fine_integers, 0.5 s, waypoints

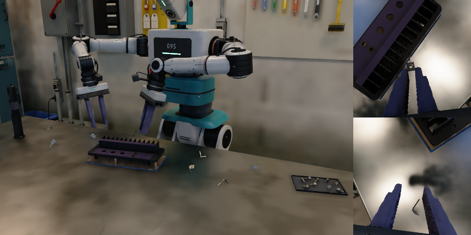R 430 -180 85, -1 19 -98, 93 -37 -8, 40. L 409 51 96, 21 -19 -96, -44 -89 8, 13. Base. Camera 1260 807 495, -78 -55 -29, -57 82 0
43034,-18011,8525,-24660,-16579,-1442,4030,40857,5093,9624,29059,-6586,3764,1259,0,0,0

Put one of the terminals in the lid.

43288,-21556,5109,-28672,-12782,-55,4030,41077,10007,11076,30803,1794,874,30,-20,3,-1
